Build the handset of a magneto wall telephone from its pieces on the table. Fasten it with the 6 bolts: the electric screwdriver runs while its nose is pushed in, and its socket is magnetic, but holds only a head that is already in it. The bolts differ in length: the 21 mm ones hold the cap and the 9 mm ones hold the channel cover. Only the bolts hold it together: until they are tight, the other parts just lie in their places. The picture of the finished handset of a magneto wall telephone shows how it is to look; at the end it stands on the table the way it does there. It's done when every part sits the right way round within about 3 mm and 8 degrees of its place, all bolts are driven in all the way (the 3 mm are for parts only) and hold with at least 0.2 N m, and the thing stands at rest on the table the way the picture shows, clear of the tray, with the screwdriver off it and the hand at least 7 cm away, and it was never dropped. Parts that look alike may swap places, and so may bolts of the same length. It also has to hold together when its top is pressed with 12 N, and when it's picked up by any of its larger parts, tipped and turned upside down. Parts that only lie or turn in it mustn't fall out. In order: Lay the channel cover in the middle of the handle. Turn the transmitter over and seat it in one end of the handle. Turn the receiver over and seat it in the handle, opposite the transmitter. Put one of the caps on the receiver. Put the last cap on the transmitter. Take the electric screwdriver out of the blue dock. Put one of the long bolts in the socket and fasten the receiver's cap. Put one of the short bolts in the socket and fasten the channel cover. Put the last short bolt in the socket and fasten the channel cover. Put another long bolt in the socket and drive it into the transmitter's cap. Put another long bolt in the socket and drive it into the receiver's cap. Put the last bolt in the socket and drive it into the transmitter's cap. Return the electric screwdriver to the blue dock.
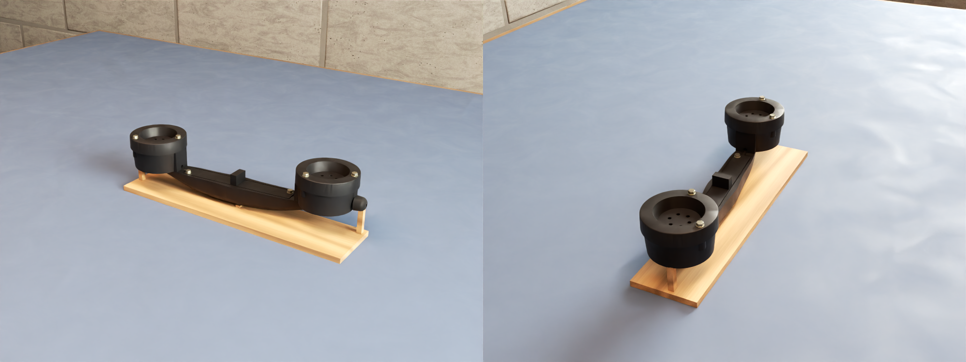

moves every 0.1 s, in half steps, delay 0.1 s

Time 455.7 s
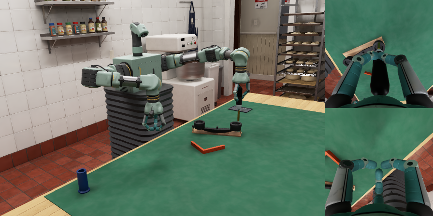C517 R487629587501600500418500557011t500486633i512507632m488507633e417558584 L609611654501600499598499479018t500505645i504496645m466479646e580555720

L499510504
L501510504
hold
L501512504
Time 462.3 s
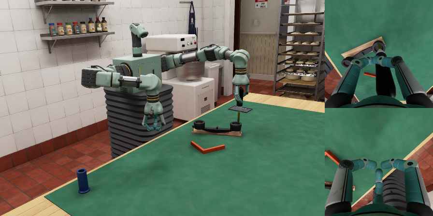C517 R487629587501600500418500557011t500486633i512507632m488507633e417558584 L609614654501600499598499479028t500492638i496484642m458503643e579553719

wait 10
L499508506
L499500504
L491498507501500492500
L479498511497500482500
L466500515494502475500
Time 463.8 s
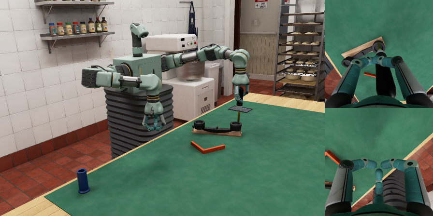C517 R487629587500600500418500557011t500486633i512507632m488507633e417558584 L608613654503600499598497480028t500492638i496484642m458503643e579552720

L458502518491502469500
L456504518491502467500
L456508518491500465500
L460508518491500469500
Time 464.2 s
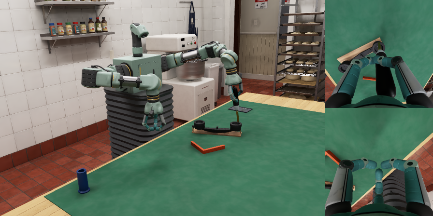C517 R487628587501600500418500557011t500486633i512507632m488507633e417558584 L602613656520598493596479479028t500493638i496484643m458503643e582549729

L466508515492500475500
L478502513495500482500
L489498510
L497488507499500496500
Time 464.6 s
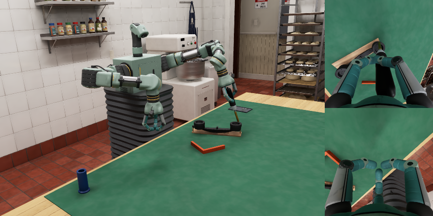C517 R487629587501600500418500557011t500486633i512507632m488507633e417558584 L597614658534593489592465481028t500493638i496484643m458502643e583547734

L499476506
L501464506
L499452506
L499450504
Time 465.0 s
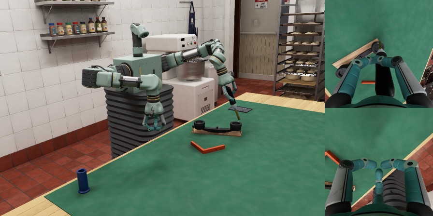C517 R487629587500600500418500557011t500486633i512507632m488507633e417558584 L598611658534593489591464481028t500493638i496484643m458502643e582545735

L496454503
L498466502
L498478502
hold
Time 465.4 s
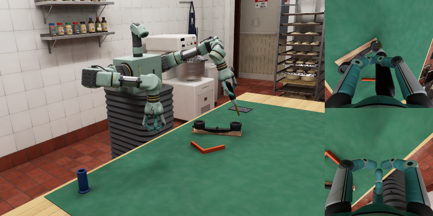C517 R487629587501600500418500557011t500486633i512507632m488507633e417558584 L597604659535593489591464480028t500493638i496484643m458502643e581541735

hold
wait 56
R501498506500502500500 L499496506
R515500522500510500500 L495494523501500504500
R530502542500520500500 L490492546501500510500
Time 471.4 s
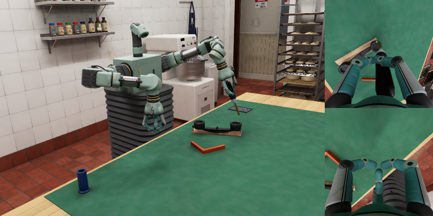C517 R487629587500600500418500557011t500486633i512507632m488507633e417558584 L597604659535593489591464480028t500493638i496484643m458502643e581541735

R550504566500534500500 L487488579504500516500
R563504584500544500500 L485484603505500521500
R573504599500550500500 L484482626508500525500
R578506606500554500500e614504504 L480480638508500527500
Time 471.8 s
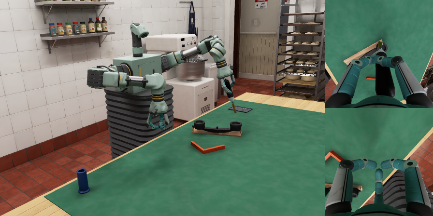C517 R494630595500600500428500570011t500486633i512507632m488507633e426559583 L596603669528596491593471480028t500493638i496484643m458502643e582540745

R578508608500554500500 L476478639508500529500
R576510606500556500500 L473478633508500527500
R576510604500556500500 L474480617508500525500
R576508604500556500500 L478480602507500521500
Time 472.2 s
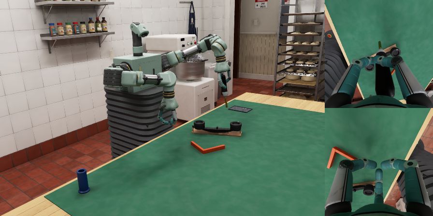C517 R508631612500600500453500588011t500486633i512507632m488507633e444559584 L592600691513599495597487479028t500493638i496484643m458502643e583540765

R580508604500554500500 L483482581507500519500
R579508602500554498500 L487482565504500516500
R572508595502550498500 L490488540
R563506584502546498500
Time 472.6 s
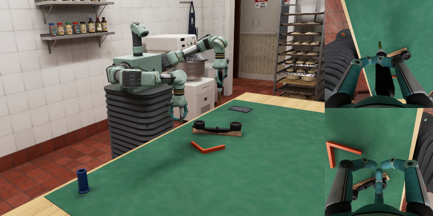C517 R521633630499600499483501598011t500486633i512507632m488507633e465563590 L589598707501600499598499478028t500493638i496484643m458502643e581541777

R550504570502538500500
R540504555500532500500
R525502535500520500500
hold
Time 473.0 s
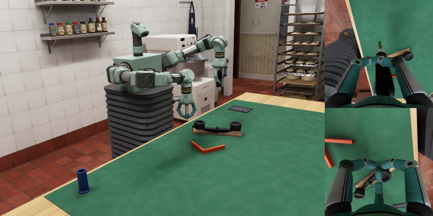C517 R531634643499600500507500600011t500486633i512507632m488507633e479567597 L589597709499600499598500478028t500493638i496484643m458502643e581541779

hold
hold
hold
hold
